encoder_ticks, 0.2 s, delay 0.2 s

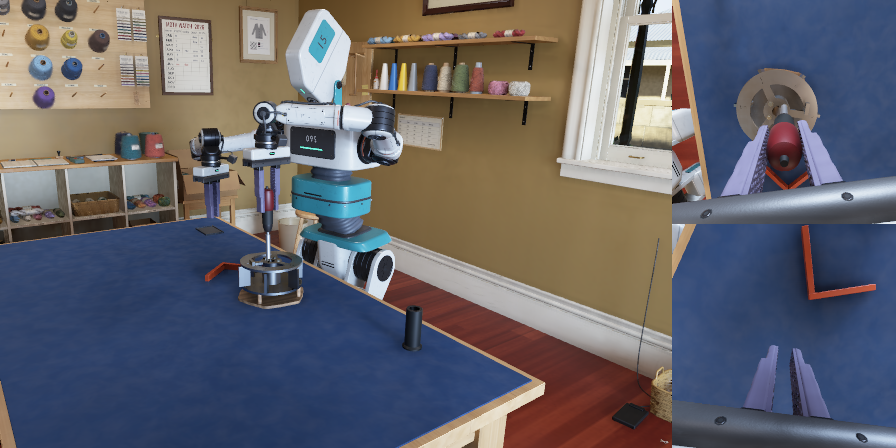R joints 71 54 -64 120 -95 104 -37, 389 -230 168, 0 1 -100, 98 18 0, 17. L joints 113 31 -101 88 110 -92 138, 489 148 273, 0 1 -100, 99 -12 -1, 36. Torso joints 347. Base. Camera 1505 1232 622, -75 -61 -26, -64 77 3
2851,2662,1320,3413,970,3232,1623,17,3336,2398,895,3047,3297,1001,3621,36,347,0,0,2048

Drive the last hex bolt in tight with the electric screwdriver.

2852,2661,1320,3411,971,3233,1623,17,3326,2402,892,3051,3291,1013,3620,0,347,0,0,2048
